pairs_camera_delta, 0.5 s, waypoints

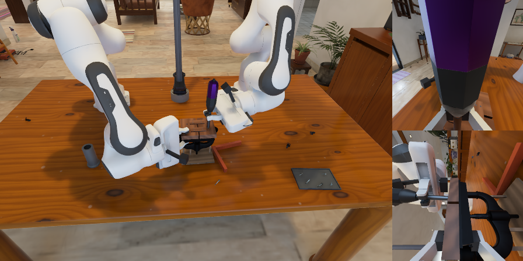R -39 20 827, 82 -35 46, -2 78 63, 34. L 44 -54 802, -94 28 -19, -33 -64 69, 11. Camera 669, 1 -78 -63

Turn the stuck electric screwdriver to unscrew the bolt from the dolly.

R: position x=+1 y=+0 z=+1 rotation rx=+0.0 ry=+0.0 rz=+0.1 grip=-34 | L: position x=+0 y=+0 z=+2 rotation rx=+0.3 ry=-7.8 rz=-6.9 grip=-11
